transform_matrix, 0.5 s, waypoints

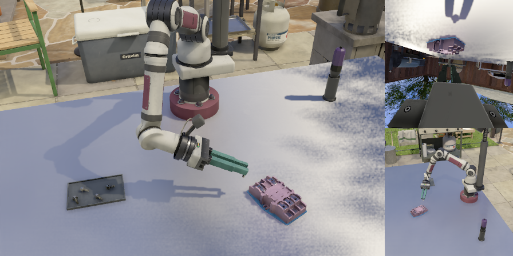R 431 5 90, 32 87 -37, -94 33 -4, 10. Camera 1089 -298 744, -78 21 -59, 27 96 -1
matrix: -0.092 -0.943 0.321 0.431 -0.362 0.332 0.871 0.005 -0.928 -0.036 -0.372 0.090; gripper: 0.010

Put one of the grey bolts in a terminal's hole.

matrix: -0.098 -0.914 0.393 0.447 -0.227 0.405 0.886 0.044 -0.969 -0.002 -0.247 0.070; gripper: 0.006
